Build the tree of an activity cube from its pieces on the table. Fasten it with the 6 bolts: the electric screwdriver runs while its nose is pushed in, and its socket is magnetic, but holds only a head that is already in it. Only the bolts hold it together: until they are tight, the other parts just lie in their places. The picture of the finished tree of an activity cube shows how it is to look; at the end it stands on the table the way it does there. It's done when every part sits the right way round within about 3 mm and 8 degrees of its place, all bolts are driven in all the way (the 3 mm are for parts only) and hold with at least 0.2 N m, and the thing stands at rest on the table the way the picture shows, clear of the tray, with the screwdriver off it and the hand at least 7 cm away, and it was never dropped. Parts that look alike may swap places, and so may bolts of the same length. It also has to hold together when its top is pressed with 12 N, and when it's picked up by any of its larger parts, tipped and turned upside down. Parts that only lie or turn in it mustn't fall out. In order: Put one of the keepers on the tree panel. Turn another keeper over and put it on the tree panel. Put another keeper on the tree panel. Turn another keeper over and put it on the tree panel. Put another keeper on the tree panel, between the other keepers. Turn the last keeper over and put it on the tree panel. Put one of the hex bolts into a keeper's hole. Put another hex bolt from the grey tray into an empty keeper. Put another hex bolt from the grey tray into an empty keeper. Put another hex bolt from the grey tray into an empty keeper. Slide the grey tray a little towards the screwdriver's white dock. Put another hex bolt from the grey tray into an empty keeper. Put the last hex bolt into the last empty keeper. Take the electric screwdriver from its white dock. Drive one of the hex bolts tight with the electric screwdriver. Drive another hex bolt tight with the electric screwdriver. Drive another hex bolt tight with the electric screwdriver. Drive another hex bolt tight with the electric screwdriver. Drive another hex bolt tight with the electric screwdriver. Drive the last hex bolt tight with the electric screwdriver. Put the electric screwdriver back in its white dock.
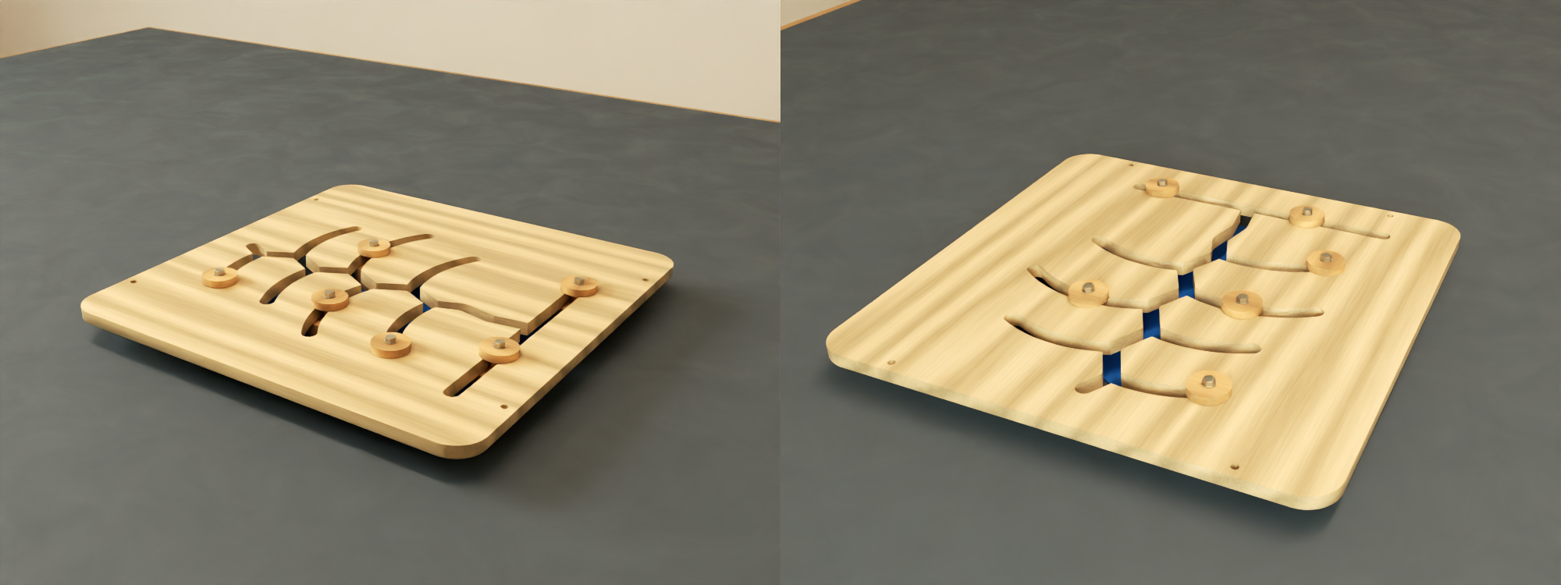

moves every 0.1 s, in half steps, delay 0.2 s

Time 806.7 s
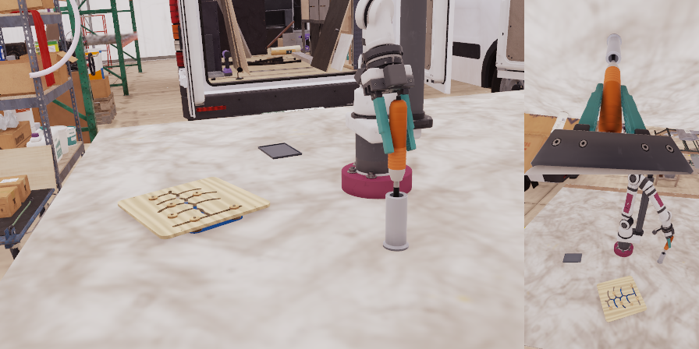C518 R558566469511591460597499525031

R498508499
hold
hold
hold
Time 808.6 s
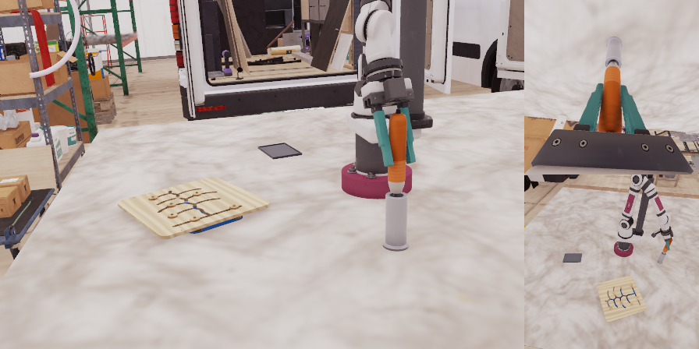C518 R558570469511591460597499525031

R500504500
R502504501
hold
R500504503
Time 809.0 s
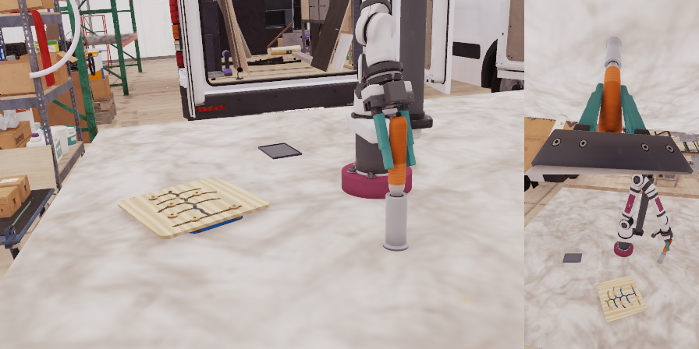C518 R558572469511591460597499525031

hold
R502504501
R502504501
R502504501
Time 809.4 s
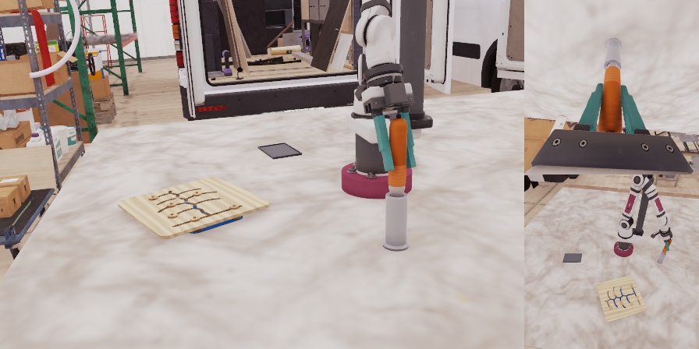C518 R559572469511591460597499525031

R502504501
R500498500500500500500
hold
hold
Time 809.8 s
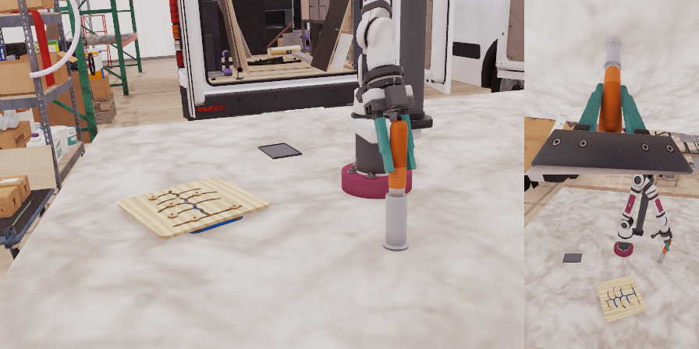C518 R559573469511591460597500525031

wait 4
R500500500
R500502500
R500504500
hold
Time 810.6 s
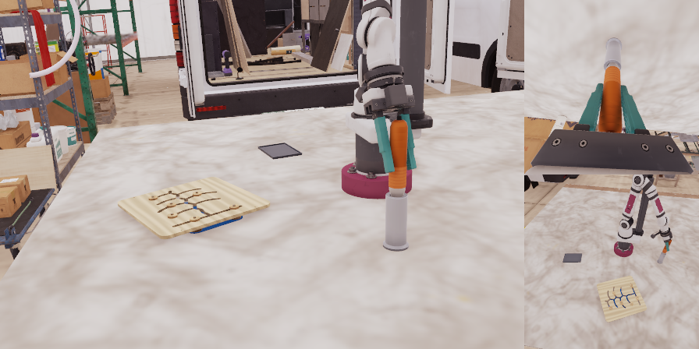C518 R559573469511591460597500525031

R500498500
hold
hold
hold
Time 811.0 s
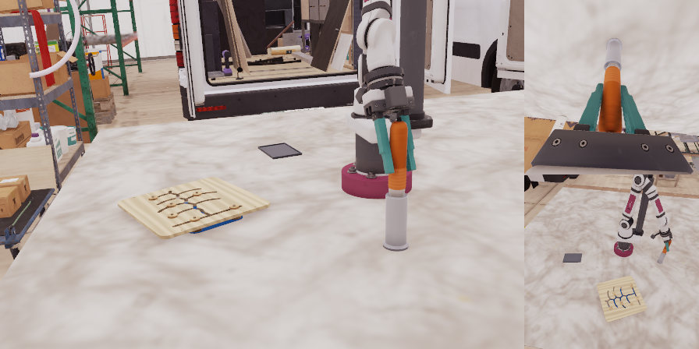C518 R559573469511591460597500525031

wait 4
R502502501
R500504503
R502504504
R500498500500500500500
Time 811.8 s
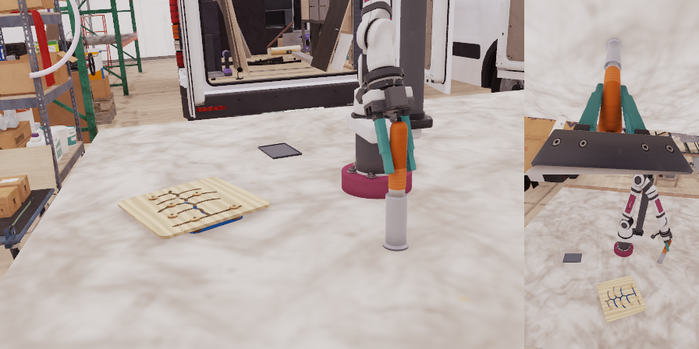C518 R558574469510591459597501525031

hold
hold
hold
hold
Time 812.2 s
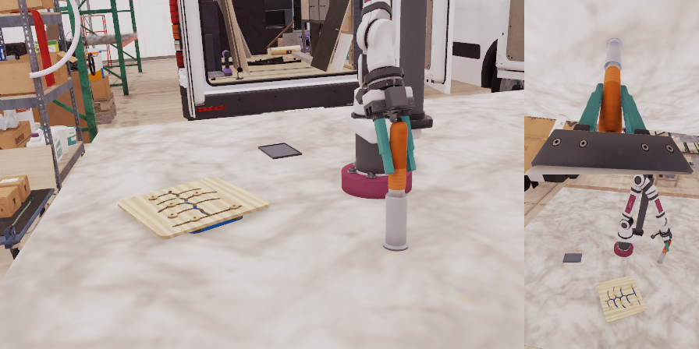C518 R558574469510591459597501525031

hold
hold
hold
R500500500500500500529
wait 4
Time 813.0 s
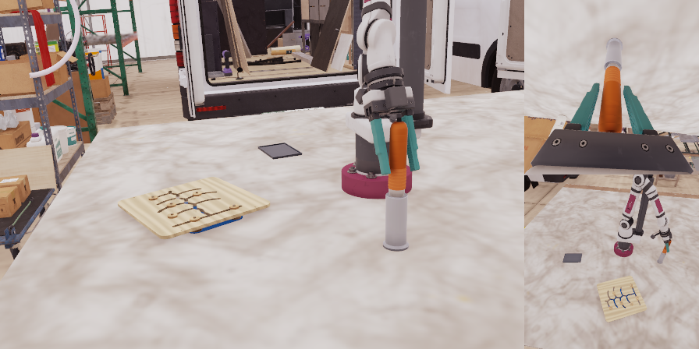C518 R558574469510591459597501525059

hold
R499498502
R497492503
R496484507
R497474513
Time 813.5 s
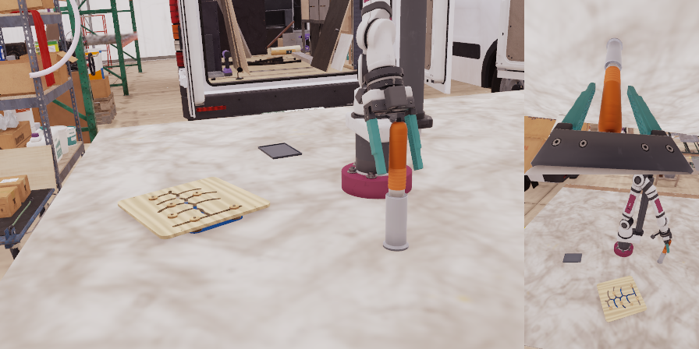C518 R558573469510591459597500525060

R499462517
R499452523
R495446527
R492444528
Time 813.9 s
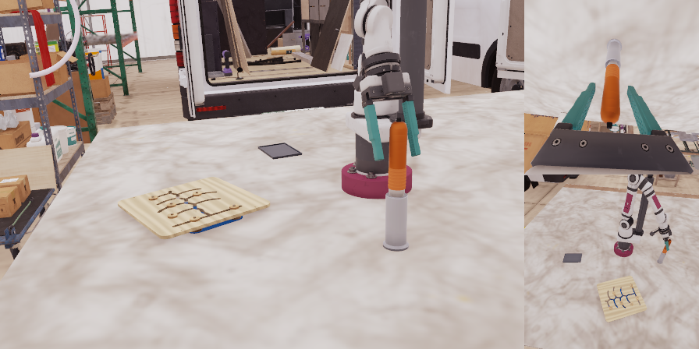C518 R558565473510591459597501525060

R493446523
R495452522
R496458517
R497464513
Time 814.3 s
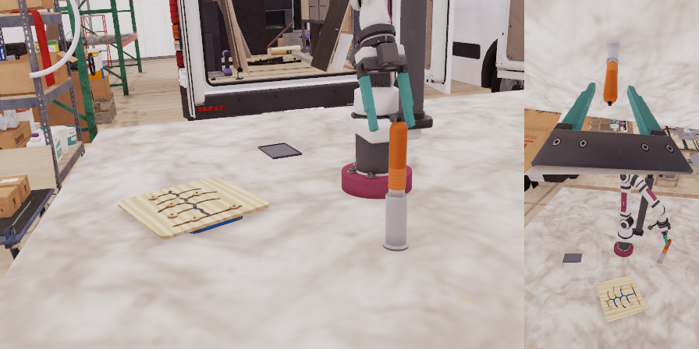C518 R556552479510591459597501525060

R497474510
R498482506
R499490504
R499496502
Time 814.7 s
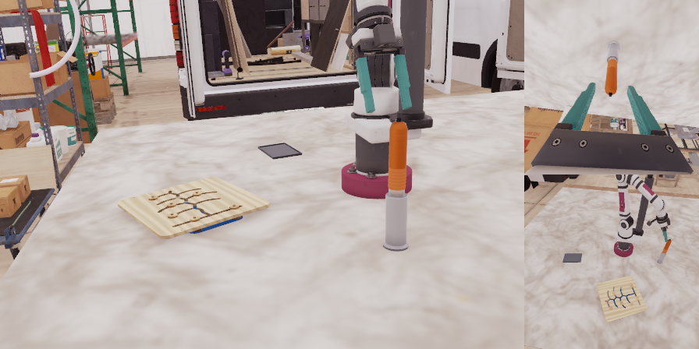C518 R556547481510591459597501525060

hold
hold
hold
hold
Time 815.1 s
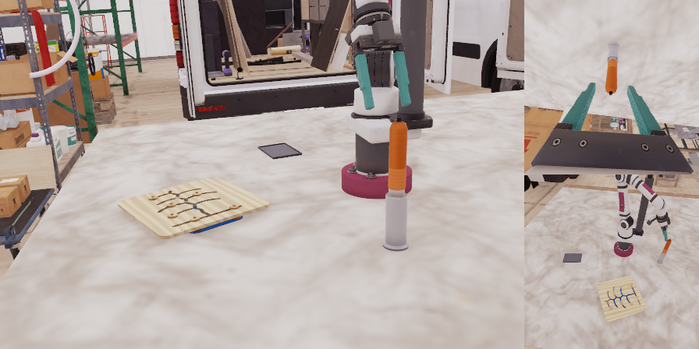C518 R555546481510591459597501525060

hold
hold
hold
hold
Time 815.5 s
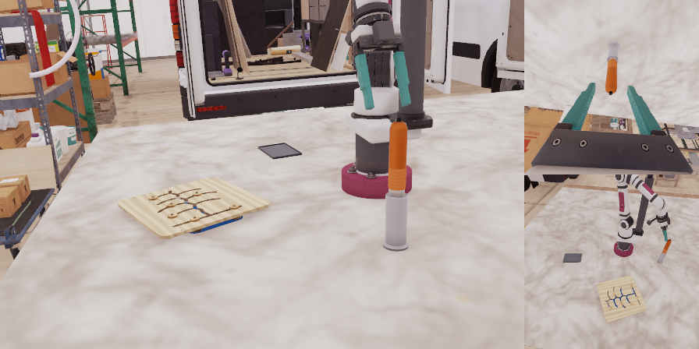C518 R556546481510591459597501525060

hold
hold
hold
hold
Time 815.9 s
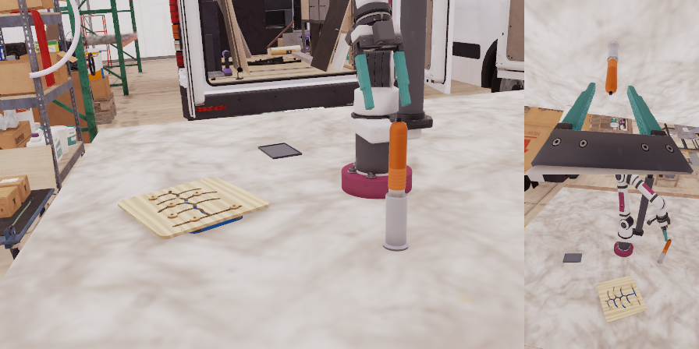C518 R556546481510591459597501525060

done
